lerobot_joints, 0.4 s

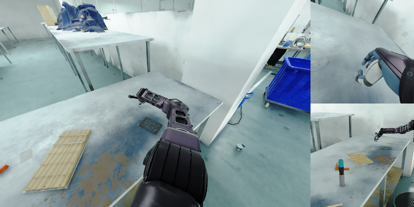R joints 1 68 3 68 41 -56 68, 408 -651 66, 22 6 -97, 25 -97 0, 8, tips 15 25 91, 15 54 91, 6 37 62, -8 34 55, -18 33 50. Torso joints 634. Base. Head -70 39. Camera 79 -85 606, 26 -73 -63, -94 -33 0
{"j1.pos": 1.4, "j2.pos": 67.7, "j3.pos": 2.8, "j4.pos": 67.7, "j5.pos": 40.6, "j6.pos": -55.9, "j7.pos": 67.6, "grip.pos": 10, "thumb_x.pos": 14.7, "thumb_y.pos": 24.8, "thumb_z.pos": 90.7, "index_x.pos": 14.8, "index_y.pos": 54.5, "index_z.pos": 91.5, "middle_x.pos": 5.7, "middle_y.pos": 36.7, "middle_z.pos": 61.9, "ring_x.pos": -8.4, "ring_y.pos": 34.0, "ring_z.pos": 55.4, "little_x.pos": -18.2, "little_y.pos": 33.0, "little_z.pos": 50.4, "t1.pos": 633.7, "forward.pos": 0.0, "left.pos": 0.0, "turn_left.pos": 0.0, "pan.pos": -70.5, "tilt.pos": 39.1}

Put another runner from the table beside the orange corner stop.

{"j1.pos": -20.4, "j2.pos": 69.0, "j3.pos": 20.7, "j4.pos": 69.9, "j5.pos": 39.6, "j6.pos": -57.7, "j7.pos": 78.2, "grip.pos": 11, "thumb_x.pos": 14.7, "thumb_y.pos": 24.6, "thumb_z.pos": 90.8, "index_x.pos": 14.9, "index_y.pos": 54.8, "index_z.pos": 91.4, "middle_x.pos": 5.7, "middle_y.pos": 36.7, "middle_z.pos": 62.0, "ring_x.pos": -8.4, "ring_y.pos": 33.9, "ring_z.pos": 55.3, "little_x.pos": -18.1, "little_y.pos": 33.1, "little_z.pos": 50.5, "t1.pos": 633.7, "forward.pos": 0.0, "left.pos": -0.1, "turn_left.pos": 0.0, "pan.pos": -70.4, "tilt.pos": 39.1}
